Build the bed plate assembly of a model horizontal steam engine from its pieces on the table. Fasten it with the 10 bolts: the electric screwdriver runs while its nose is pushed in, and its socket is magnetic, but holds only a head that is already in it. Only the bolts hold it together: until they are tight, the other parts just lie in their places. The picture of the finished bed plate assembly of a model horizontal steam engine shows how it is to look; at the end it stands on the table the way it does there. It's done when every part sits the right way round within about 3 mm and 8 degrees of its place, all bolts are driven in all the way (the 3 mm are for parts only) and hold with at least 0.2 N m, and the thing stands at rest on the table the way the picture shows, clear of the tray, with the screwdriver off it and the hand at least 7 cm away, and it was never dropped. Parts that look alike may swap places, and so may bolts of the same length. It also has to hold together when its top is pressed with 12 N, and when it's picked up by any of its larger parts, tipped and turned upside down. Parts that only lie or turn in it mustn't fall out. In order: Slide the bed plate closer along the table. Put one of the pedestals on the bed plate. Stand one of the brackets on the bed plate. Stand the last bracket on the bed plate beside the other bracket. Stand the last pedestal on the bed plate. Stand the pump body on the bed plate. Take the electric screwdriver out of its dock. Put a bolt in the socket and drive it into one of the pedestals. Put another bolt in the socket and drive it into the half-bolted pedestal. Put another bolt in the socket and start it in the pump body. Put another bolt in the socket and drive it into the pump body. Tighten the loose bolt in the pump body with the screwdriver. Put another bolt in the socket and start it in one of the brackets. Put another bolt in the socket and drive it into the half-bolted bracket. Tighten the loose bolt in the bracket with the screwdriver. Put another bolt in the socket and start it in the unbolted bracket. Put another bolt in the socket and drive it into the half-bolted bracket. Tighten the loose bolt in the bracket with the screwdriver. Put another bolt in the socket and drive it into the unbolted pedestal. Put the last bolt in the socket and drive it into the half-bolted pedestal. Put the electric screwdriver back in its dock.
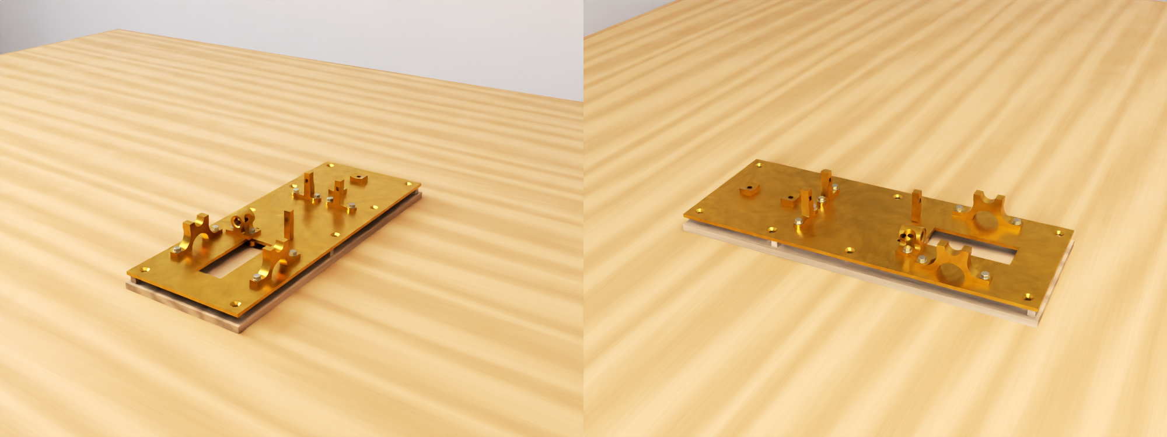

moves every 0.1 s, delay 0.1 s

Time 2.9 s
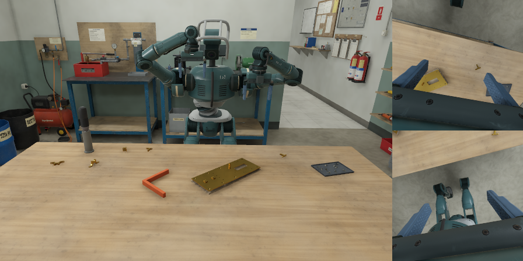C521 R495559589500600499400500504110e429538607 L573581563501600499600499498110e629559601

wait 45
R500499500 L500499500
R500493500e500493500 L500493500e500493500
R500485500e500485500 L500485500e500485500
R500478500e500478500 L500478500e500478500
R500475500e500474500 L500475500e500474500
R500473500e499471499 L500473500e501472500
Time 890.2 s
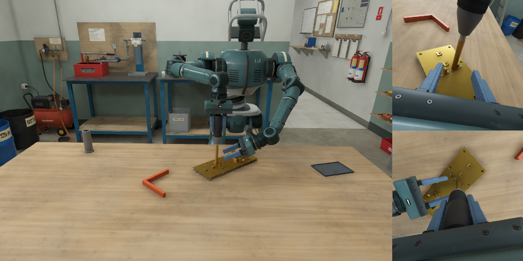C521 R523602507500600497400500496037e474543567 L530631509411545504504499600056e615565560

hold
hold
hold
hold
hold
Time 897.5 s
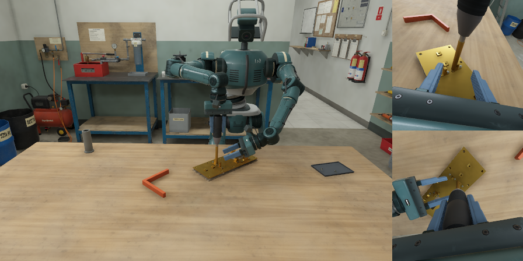C521 R523602507501600497400501496037e473544567 L530631509411545504504499600056e615565560

R501500498
R502500499
hold
R501500500
R500500501
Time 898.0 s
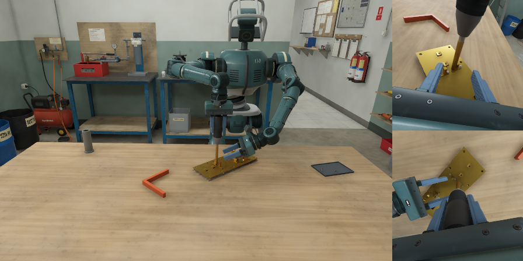C521 R523602507500600498400500496037e474543566 L530631509411545504504499600056e615565560

hold
hold
hold
hold
hold
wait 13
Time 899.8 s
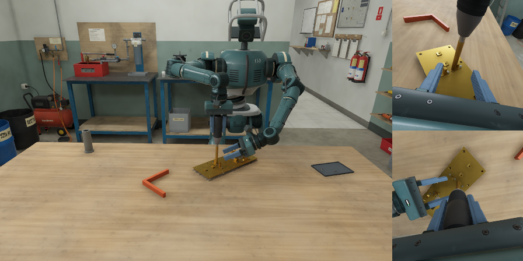C521 R523602507500600497400500496037e474543567 L530631509411545504504499600056e615565560

hold
hold
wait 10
R501501500
R501503500
R500505500
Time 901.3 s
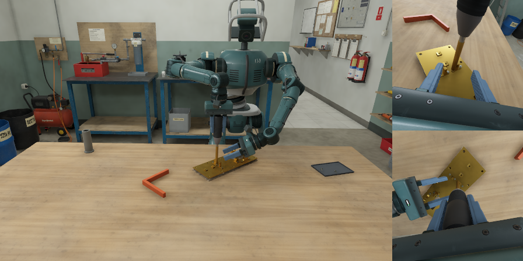C521 R523602507500600497400500496037e474544566 L530631509411545504504499600056e615565560

R500507500
R500508500
hold
R500506500
hold
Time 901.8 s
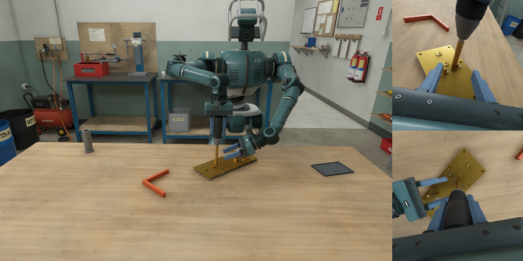C521 R523603507500600497400500496037e474544566 L530630509411545504504499600056e615565560

hold
R499506499
hold
hold
R500505500
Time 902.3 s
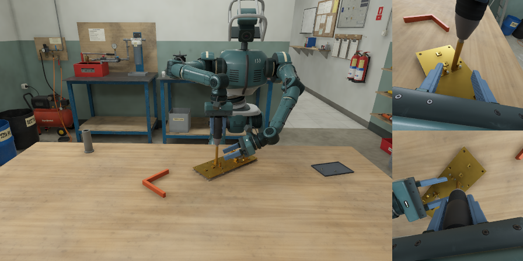C521 R523604507500600498400500496037e474544566 L530631509411545504504499600056e615565560

hold
R500505500
hold
R500505500
hold
